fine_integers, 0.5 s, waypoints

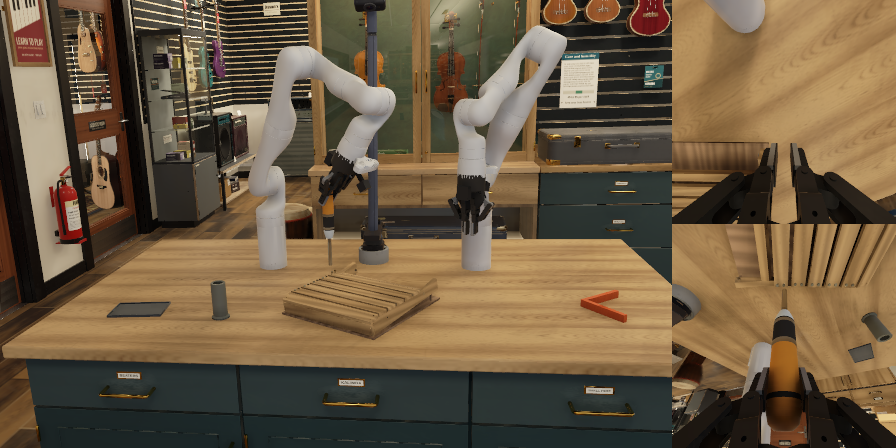R 314 -93 287, -28 -47 -84, 87 -50 -1, 31. L 296 294 195, 0 -1 -100, 50 87 -1, 14. Camera 2002 176 633, -96 -14 -24, -14 99 -4
31446,-9350,28668,23993,13915,-7155,3122,29620,29403,19479,-8122,-30343,167,1411

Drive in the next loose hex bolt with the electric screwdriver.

31455,-9040,27424,23995,13914,-7160,2150,29641,29405,19507,-8122,-30345,166,1410
